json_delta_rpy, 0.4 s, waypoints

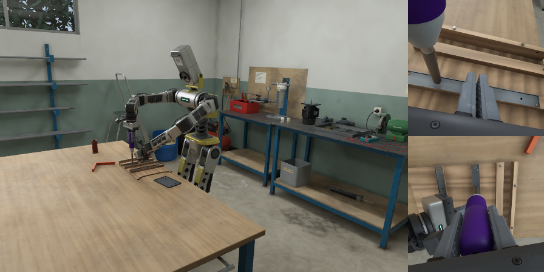R 499 -40 199, 1 0 -100, 18 -98 0, 33. L 447 -39 52, 0 -79 -61, -100 0 0, 3. Base. Camera 1187 1719 708, -57 -78 -25, -81 58 3

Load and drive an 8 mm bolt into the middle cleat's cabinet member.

{"right": {"position": {"x": -0.8, "y": 0.2, "z": -3.1}, "rotation": {"roll": 0.0, "pitch": -0.1, "yaw": 0.0}, "grip": 0.22}, "left": {"position": {"x": -0.1, "y": 0.0, "z": 0.1}, "grip": 0.06}, "base": {"forward": 0.1, "left": 0.0, "turn_left": 0.0}}
